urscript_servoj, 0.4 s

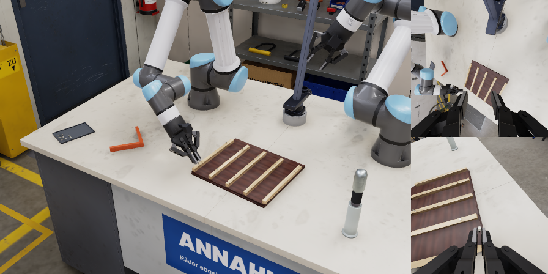R joints -3 17 126 147 49 111, 542 -149 83, 8 66 -75, 93 -31 -18, 6. L joints 12 -49 120 86 64 -150, 209 143 386, 13 -48 -87, -23 84 -50, 42. Camera 1658 631 1026, -71 -46 -54, -54 84 -2
servoj([-0.0460, 0.2919, 2.2061, 2.5592, 0.8507, 1.9329]) # right
rq_move(237) # right
servoj([0.2016, -0.8545, 2.0945, 1.4933, 1.1093, -2.6170]) # left
rq_move(129) # left

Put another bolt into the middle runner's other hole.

servoj([0.0989, 0.4557, 2.1746, 2.8704, 0.7216, 1.9256]) # right
rq_move(254) # right
servoj([0.2000, -0.8546, 2.0945, 1.4920, 1.1076, -2.6187]) # left
